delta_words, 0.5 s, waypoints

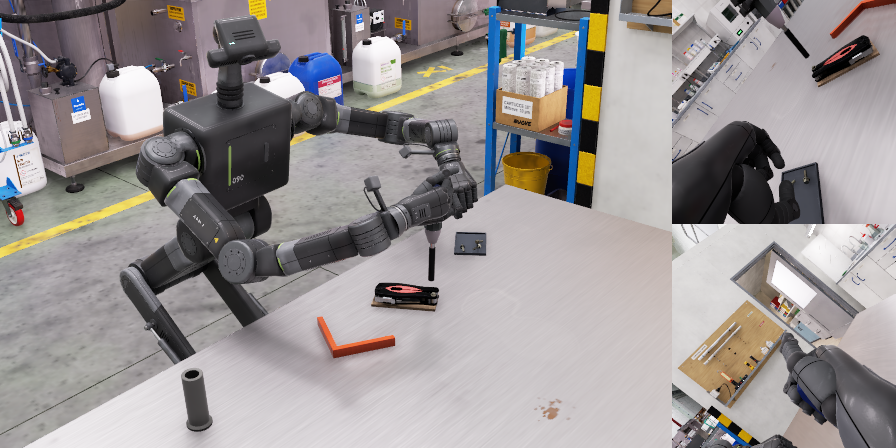R 176 692 1622, 27 -9 96, 95 -13 -28, 0, tips 55 100 78, 21 42 79, 5 39 78, -11 38 77, -29 50 79. L 249 895 1848, 10 98 -15, -16 17 97, 6, tips 18 -32 106, 18 -63 108, 6 -43 74, -10 -40 66, -21 -39 59. Base. Camera 973, -2 44 90, 100 5 0

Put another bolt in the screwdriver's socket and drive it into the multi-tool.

R up 1 tipaway 0t501500500i500500497m500501496r500501496l500500500 L right 63 down 63 away 3 tipaway 5 ccw 9 tipleft 6t500500500i500501500m500500500l500500500
